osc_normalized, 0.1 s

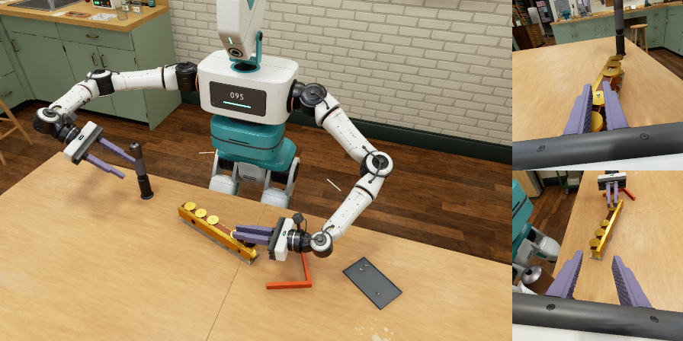R 459 -251 215, -15 81 -56, 97 0 -26, 50. L 469 131 77, 2 -98 -18, -100 -2 0, 18. Base. Camera 1102 401 895, -73 -25 -64, -34 94 2

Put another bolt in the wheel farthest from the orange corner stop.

[0.000, 0.000, 0.000, 0.000, 0.000, 0.000, 0.22, 0.003, 0.014, 0.038, 0.008, 0.011, -0.001, 0.72, 0.000, 0.000, 0.000]
